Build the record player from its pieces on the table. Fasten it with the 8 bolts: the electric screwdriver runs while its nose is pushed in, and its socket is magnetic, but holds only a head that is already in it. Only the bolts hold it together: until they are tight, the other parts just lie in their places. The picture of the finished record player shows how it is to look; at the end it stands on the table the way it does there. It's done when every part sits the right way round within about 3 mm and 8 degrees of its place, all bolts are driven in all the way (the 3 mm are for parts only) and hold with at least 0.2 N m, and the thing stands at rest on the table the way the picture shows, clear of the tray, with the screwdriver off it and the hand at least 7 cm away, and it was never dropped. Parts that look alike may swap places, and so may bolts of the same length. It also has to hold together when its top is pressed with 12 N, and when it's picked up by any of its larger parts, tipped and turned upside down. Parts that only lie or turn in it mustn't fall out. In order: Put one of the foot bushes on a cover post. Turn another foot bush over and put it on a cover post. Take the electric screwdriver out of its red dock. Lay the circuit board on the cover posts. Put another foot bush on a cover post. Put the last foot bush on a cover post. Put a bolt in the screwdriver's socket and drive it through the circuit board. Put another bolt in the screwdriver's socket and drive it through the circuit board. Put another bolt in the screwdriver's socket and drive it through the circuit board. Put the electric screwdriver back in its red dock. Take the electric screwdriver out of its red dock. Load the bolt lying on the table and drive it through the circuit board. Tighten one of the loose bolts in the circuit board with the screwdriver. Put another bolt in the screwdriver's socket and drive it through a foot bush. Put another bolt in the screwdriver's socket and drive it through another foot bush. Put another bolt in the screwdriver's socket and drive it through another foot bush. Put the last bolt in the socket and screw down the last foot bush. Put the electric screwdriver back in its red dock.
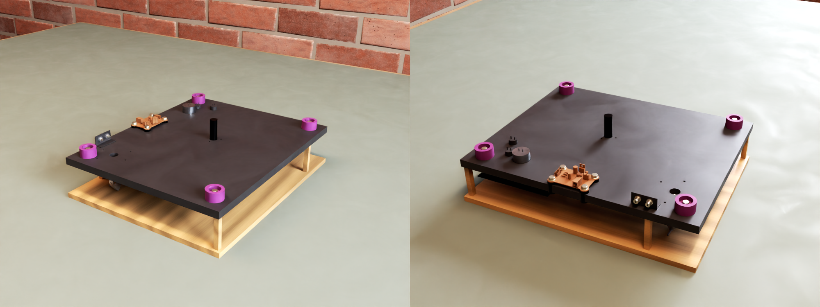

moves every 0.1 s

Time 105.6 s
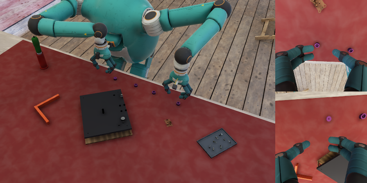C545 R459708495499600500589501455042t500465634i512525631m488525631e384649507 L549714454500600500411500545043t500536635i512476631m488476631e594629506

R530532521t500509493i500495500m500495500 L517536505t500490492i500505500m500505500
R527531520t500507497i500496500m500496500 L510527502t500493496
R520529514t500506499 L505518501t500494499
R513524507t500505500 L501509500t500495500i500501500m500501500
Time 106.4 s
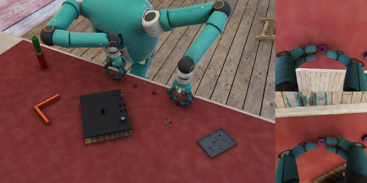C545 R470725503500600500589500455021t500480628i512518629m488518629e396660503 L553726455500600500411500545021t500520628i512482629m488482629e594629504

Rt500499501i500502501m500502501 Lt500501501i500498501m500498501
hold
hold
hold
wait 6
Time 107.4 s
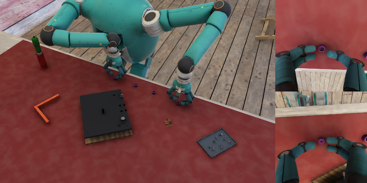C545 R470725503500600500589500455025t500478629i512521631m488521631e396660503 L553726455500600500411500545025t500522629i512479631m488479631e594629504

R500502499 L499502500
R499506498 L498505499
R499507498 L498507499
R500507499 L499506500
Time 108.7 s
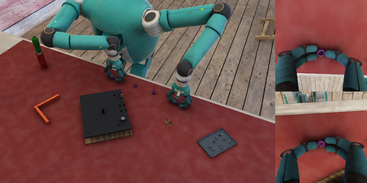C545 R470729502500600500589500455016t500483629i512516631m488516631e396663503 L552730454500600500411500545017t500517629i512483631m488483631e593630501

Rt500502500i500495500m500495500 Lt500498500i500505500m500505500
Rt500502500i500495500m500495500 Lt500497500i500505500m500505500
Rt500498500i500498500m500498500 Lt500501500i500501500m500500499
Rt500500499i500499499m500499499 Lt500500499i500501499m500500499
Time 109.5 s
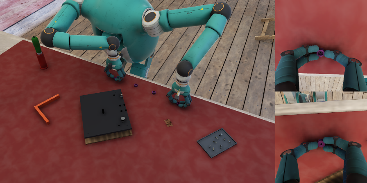C545 R470729502500600500589500455011t500484629i512513631m488512630e396663503 L552730454500600500411500545011t500516629i512487631m488488631e593630501

hold
Li500503499
hold
hold
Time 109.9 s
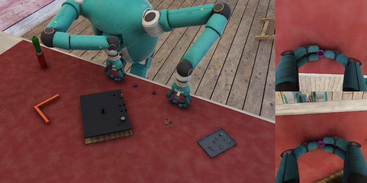C545 R470729502500600500589500455011t500484629i512513631m488512631e396663503 L552730454500600500411500545011t500516629i512487631m488488631e593630501

Li500502499
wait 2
L500499500
L500497500
L499493500
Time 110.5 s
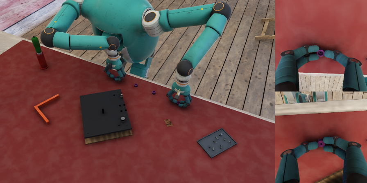C545 R470729502500600500589500455011t500484629i512513631m488512631e396663503 L552729454500600500411500545011t500516629i512487631m488488631e593630502

Ri500498499 L494487497e502503503
L487481493
L475480487
L465482482
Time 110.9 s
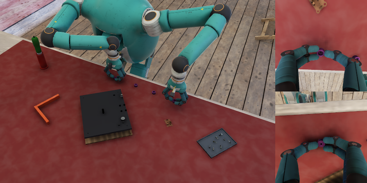C545 R470729502500600500589500455011t500484629i512513631m488512631e396663503 L544721450500600500411500545011t500516629i512487631m488488631e593631500

L459484479
L456485479
L457485478
L458485478
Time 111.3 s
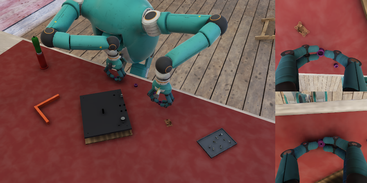C545 R470729502500600500589500455011t500484629i512513631m488512631e396663503 L525714441500600500411500545011t500516629i512487631m488488630e586636483

L458487479
L457488479
L456490477e467507466
Re500497500 L455492476
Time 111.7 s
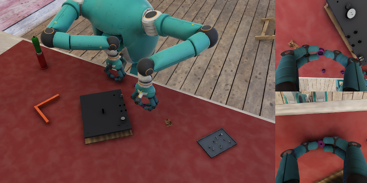C545 R470729502500600500589500455011t500484629i512512631m488512631e396663503 L506709431500600500411500545011t500516629i512487631m488488630e573640468

L455493476
L455495476
L455496476
L456496477
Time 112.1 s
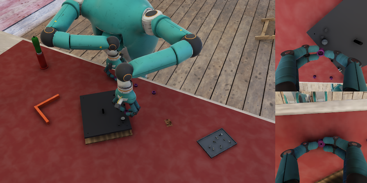C545 R470729502500600500589500455011t500484629i512513631m488512631e396662503 L485707421500600501411500545011t500516629i512487631m488488630e554642455

L456499478
L455502478
L455504477
L455505477
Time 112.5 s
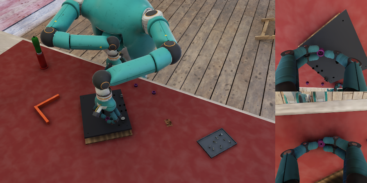C545 R470729502500600500589500455011t500484629i512513631m488512631e396662503 L465708411500600501411500545011t500516629i512487631m488488630e533646448

L455505478
L456505479
L466510483
L478514487
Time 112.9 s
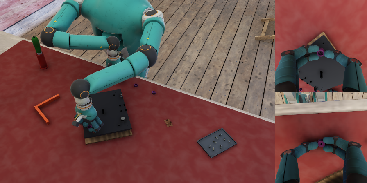C545 R470729502500600500589500455011t500484629i512513631m488512631e396662503 L448711403500600501411500545011t500516629i512487631m488488630e509650448

L490514492
L498511498
hold
hold
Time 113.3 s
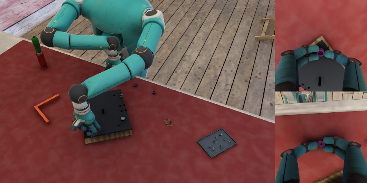C545 R470729502500600500589500455011t500484629i512513631m488512631e396662503 L447715402500600500411500545011t500516629i512487631m488488630e505653449

L500500499
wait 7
Ri500497498
hold
L499502500499500499500
L499504501497500499500
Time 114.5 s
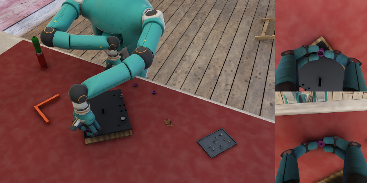C545 R470729502500600500589500455011t500484629i512513631m488512631e396662503 L447715401501600499411501545011t500516629i512487631m488488630e505653449

L499504501497500499500
L500503500
L500502500
L500502500
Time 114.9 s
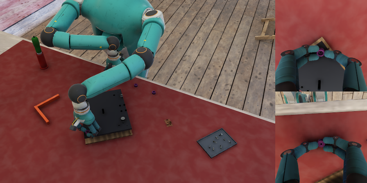C545 R470729502500600500589500455011t500484629i512513631m488512631e396662503 L447717401501600497411503545011t500516629i512487631m488488630e505654448

Lt500499500i500501500m500501500
Lt500501500i500499500m500499500
Lt500502500i500498500m500498500
Lt500503500i500497500m500497500
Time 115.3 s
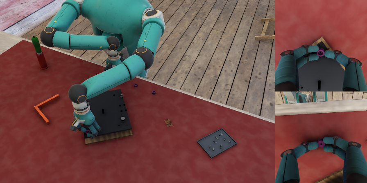C545 R470729502500600500589500455011t500484629i512513631m488512631e396662503 L447717401501600497411503545013t500517630i512486631m488487631e505654448

Lt500504500i500496500m500496500
Lt500503500i500495500m500495500
hold
hold
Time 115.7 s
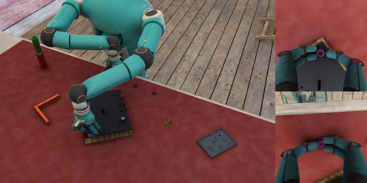C545 R470729502500600500589500455010t500485629i512512630m488512631e396662503 L447717401501600497411503545021t500520629i512481631m488482631e505654448

hold
hold
Ri500498499
Li500500499
hold
hold
hold
hold
hold
hold
hold
hold
hold
hold
hold
Rt500502499
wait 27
L500498500
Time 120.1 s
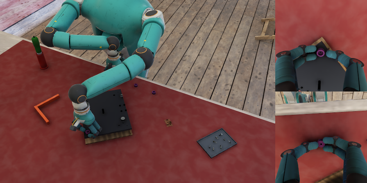C545 R470729502500600500589500455010t500485629i512512630m488512631e396662503 L447717401501600497411503545023t500521630i512481630m488481631e505654448

L500492500
L503485503
L510482512
L519483522501500500500
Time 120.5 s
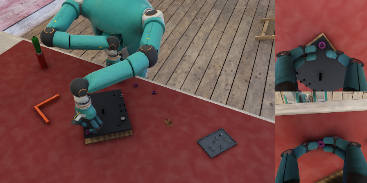C545 R470729502500600500589500455010t500485629i512512630m488512631e396662503 L450711405501600497411503545023t500521630i512481630m488481631e510650448

L527487531502500501500
L529492534503500501500
L526495529e537491503
L518497521502500500500
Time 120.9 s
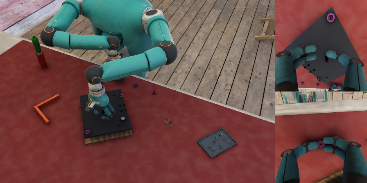C545 R470729502500600500589500455010t500485629i512512630m488512631e396662503 L461707418500600499411501545023t500521630i512481630m488481631e529646448

L508499510
hold
hold
hold
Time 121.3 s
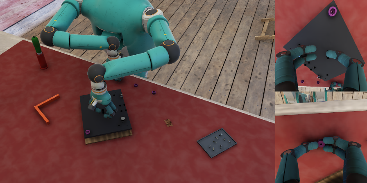C545 R470729502500600500589500455010t500485629i512512630m488512631e396662503 L463707420500600500411500545023t500521630i512481630m488481631e531645448

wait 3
Ri500498500
hold
R499500500 B500501500
R497500501 B500503500
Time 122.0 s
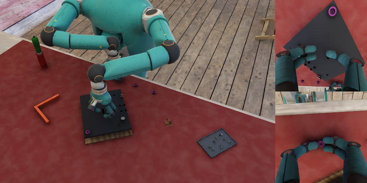C545 R470729502500600500589500455010t500485629i512512631m488512631e396661503 L463707420500600500411500545023t500521630i512481630m488481631e531645448

R496500502i500498499 B500504500
R495500502 B500505500
R494500503 B500507500
R493500503 B499508500
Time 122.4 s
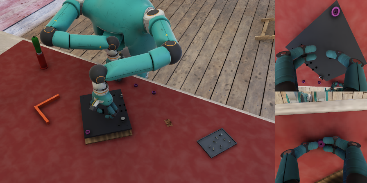C545 R470729502500600500589500455010t500485629i512512631m488512631e396661503 L465707419500600500411500545023t500521630i512481630m488481631e533645447

R492500503 B499509500
R491500504 B499510500
R490500504 B500512500
R489500505 B500513500
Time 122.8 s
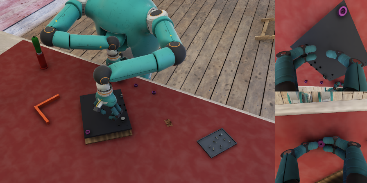C545 R470729502500600500589500455010t500485629i512512631m488512631e396661502 L469707417500600500411500545023t500521630i512481630m488481631e538645445

R488500505 B499514500
R487500506 B499514500
R487500506 B499514500
R486501506 B499515500
